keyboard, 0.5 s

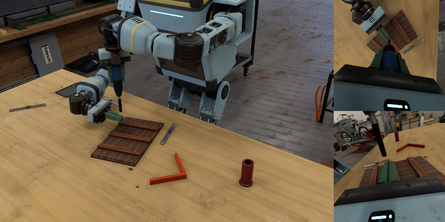R -216 743 1246, 91 13 -41, -41 0 -91, 2. L -210 567 1250, 0 100 1, 96 0 27, 35. Base. Camera 836, -2 50 87, 100 3 0

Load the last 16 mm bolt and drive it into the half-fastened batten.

R> a2 r15 w5 x2 L> x35
